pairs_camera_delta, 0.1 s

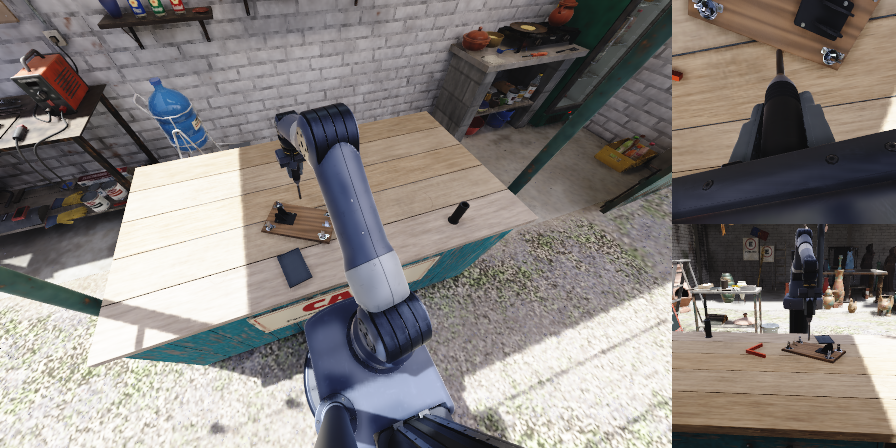R -159 -200 876, -7 45 89, -90 36 -25, 32. Base. Camera 1604, 0 -57 -82

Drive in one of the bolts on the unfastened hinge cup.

position x=-48 y=+1 z=+9 rotation rx=+0.0 ry=-2.6 rz=-3.0 grip=-32 | base forward=+0 left=+0 turn_left=+0.0
